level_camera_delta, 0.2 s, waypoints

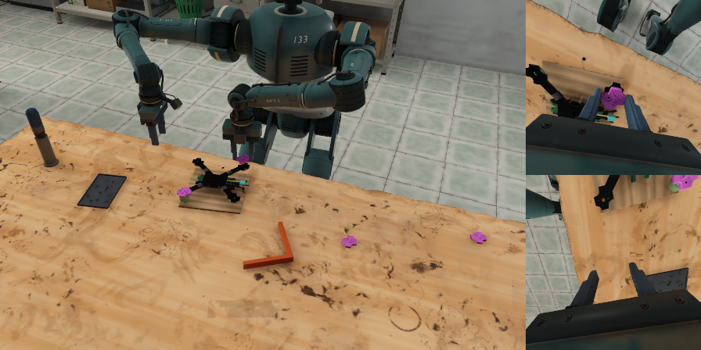R -325 776 1138, 0 100 0, -16 0 -99, 55. L -61 819 1089, 0 100 0, 99 0 -16, 41. Base. Camera 905, 0 63 77, 100 0 0

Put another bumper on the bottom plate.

R500500500500500500500 L503502500496500505490
